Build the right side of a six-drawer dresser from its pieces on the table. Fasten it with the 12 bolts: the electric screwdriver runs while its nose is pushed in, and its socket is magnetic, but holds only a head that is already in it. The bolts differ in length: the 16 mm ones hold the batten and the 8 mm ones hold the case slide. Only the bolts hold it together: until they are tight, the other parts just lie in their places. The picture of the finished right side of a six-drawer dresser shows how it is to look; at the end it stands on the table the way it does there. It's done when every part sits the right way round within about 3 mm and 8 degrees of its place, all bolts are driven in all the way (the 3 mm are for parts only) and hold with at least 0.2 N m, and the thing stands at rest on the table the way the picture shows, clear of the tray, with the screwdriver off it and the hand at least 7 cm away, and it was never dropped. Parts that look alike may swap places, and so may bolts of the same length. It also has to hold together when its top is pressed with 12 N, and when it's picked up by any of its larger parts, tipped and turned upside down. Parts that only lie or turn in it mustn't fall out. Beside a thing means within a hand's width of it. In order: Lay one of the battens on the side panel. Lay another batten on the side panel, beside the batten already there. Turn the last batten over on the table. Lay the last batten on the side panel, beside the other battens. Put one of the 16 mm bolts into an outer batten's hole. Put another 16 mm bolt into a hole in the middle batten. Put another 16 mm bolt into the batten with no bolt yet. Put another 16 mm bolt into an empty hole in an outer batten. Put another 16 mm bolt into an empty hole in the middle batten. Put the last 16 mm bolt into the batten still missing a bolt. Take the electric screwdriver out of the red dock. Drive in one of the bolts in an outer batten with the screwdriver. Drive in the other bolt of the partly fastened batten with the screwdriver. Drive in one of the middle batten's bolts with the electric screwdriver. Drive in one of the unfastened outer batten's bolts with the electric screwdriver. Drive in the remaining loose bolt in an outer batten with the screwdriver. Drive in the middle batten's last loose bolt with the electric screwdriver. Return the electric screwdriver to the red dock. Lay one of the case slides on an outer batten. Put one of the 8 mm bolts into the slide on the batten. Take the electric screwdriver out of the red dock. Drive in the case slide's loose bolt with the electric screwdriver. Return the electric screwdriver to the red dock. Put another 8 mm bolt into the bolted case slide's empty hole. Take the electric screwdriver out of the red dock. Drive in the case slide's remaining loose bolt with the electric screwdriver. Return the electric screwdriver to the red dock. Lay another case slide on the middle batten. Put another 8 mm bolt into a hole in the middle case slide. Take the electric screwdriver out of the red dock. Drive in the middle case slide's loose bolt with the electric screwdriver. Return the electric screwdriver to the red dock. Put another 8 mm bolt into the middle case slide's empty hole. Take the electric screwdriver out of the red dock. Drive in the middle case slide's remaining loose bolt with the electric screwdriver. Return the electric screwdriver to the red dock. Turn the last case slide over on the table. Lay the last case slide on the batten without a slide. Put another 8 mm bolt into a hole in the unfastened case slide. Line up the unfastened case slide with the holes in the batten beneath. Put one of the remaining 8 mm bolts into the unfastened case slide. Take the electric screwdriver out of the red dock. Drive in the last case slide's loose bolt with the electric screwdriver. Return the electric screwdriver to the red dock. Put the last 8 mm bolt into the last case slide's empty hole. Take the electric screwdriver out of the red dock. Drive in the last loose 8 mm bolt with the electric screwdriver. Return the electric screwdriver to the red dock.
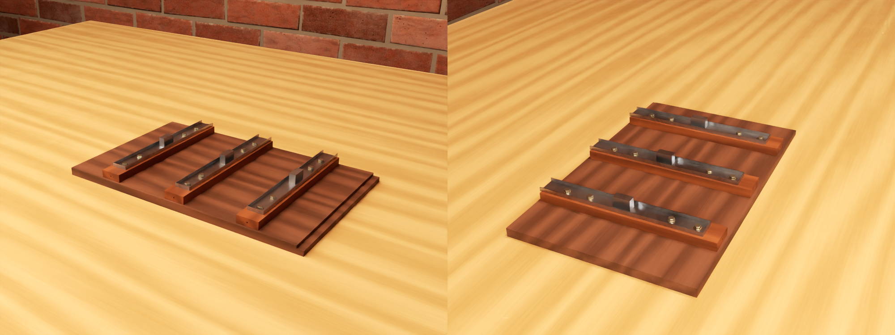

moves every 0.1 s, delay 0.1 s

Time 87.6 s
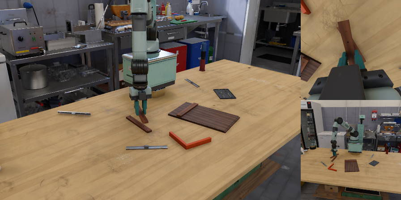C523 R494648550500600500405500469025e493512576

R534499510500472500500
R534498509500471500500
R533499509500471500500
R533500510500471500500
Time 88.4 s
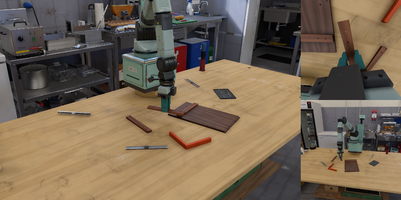C523 R524647559500600500464500407025e513510579

R534501508500471500500
R533501508500471499500
R535501507500471499500
R537501507500471500500
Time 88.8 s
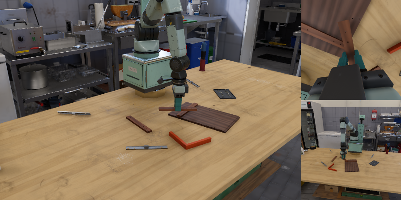C523 R540648563500600500512500401025e523511580

R537501508500471500500
R536501508500472500500
R537501508500472500500
R536503508500474500500
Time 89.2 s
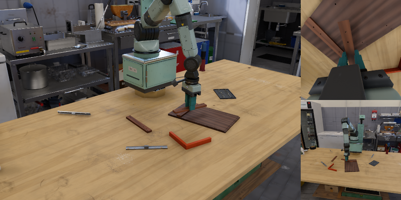C523 R557648566500600500554500416025e530514581

R531507509500477499500
R526511508500481499500
R518513506500488500500
R512514504500493500500
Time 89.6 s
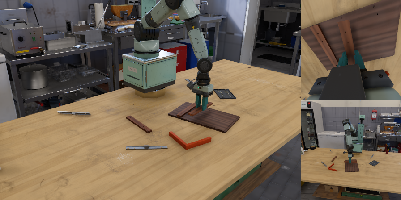C523 R569652570500600500578500437025e537520580

R505513502
R501510500
R499506500
hold
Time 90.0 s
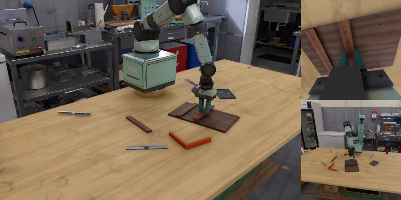C523 R571657571500600500580500440025e539523580

hold
hold
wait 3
R500500500500499500500
hold
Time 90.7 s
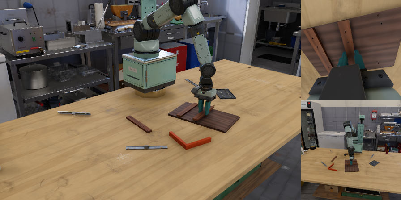C523 R571657571500600500580500440025e539523580

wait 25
R501501500
R501503500
hold
R500501500
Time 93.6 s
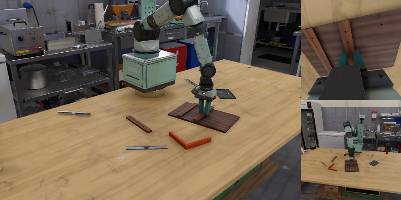C523 R571658571500600500581500441025e540524580

R500501500
hold
R501501500
R501501500
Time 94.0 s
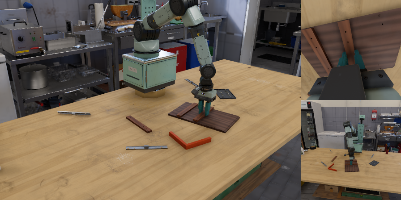C523 R571658571500600500581500441025e540525580

R500501500
R500501500
R500501500
R500501500500499500500
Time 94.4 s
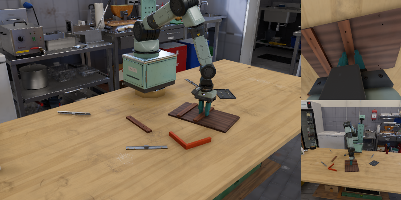C523 R571659571500600500580500441025e541525580

hold
hold
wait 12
R500501500500500500517
hold
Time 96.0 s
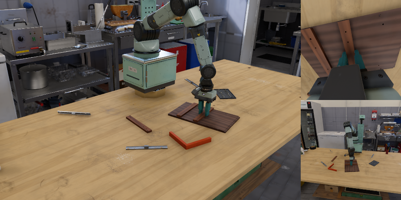C523 R571659570500600500581500441025e541525580

hold
hold
hold
hold
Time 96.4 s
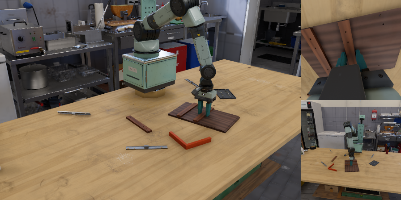C523 R571659571500600500581500441042e541525580

hold
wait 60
R500492500
R499482499500501499503
R490476494500506497500
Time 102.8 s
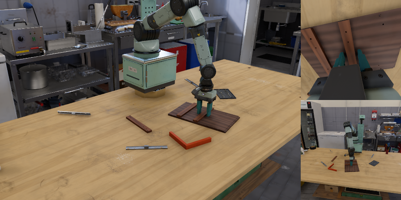C523 R571656570500600500581500441042e539522580

R476474487501513495500
R466479484501519492495
R461485482501522491500
R461491484501522491500
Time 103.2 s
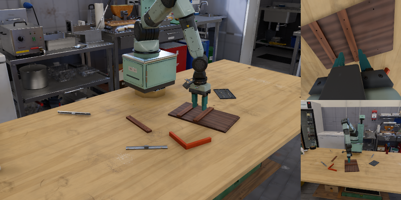C523 R560647565509600500566494425045e522513579

R458493484501523490500
R458494486500523490500
R456495488500523490500
R456497491500523490500
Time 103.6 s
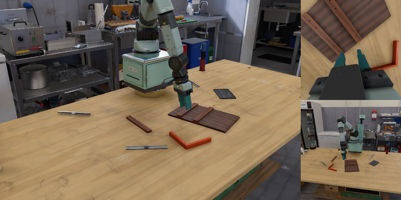C523 R542643558523597495535487407040e501510577

R456499494500523489500
R456500496500523489500
R455500497500523489500
R456499499499523489500
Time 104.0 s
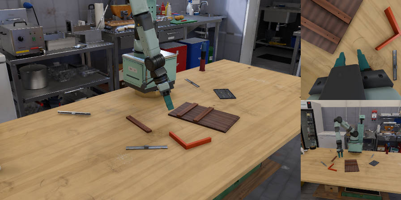C523 R523643556535592484498484401040e476512579

R456499502499523489500
R458499504499523489500
R459499505499523488500
R457500508498524488500
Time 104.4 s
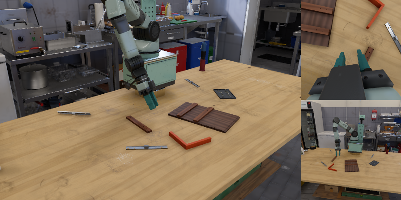C523 R504642557542585469461487409040e451516589

R457501512498523488500e441520541
R458503514498523488500
R463505514497521488500
R470509513497518490500
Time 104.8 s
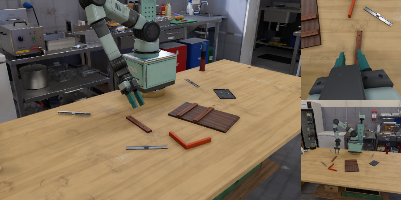C523 R486643561543576452431494428040e428526607

R477514510498513492500
R486516506499508495500
R495514503
R499510502
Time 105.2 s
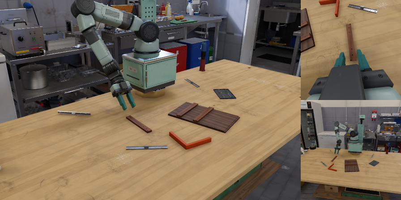C523 R478649565542570442419500441040e419536615

hold
hold
hold
hold
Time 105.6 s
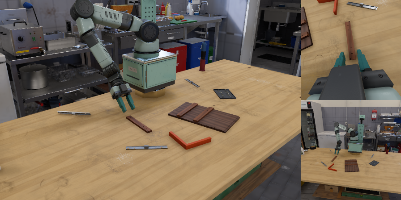C523 R478650565542570443419500441040e418537615

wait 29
R500504499
R500511499
R500515500
R500516500
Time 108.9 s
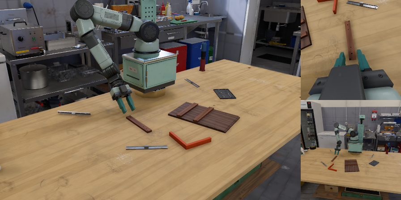C523 R478653565542570443419500441040e418541613

R499514500
R500511501
R500506501
R500502500
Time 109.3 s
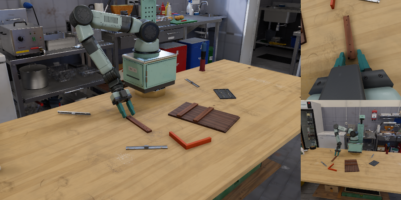C523 R478659565542570443419500441040e417545612

hold
hold
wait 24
R500500500500501500460
hold
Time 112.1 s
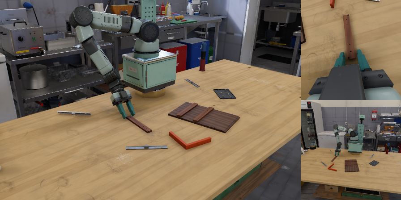C523 R477659565542570443419500441040e417545611

hold
hold
hold
hold
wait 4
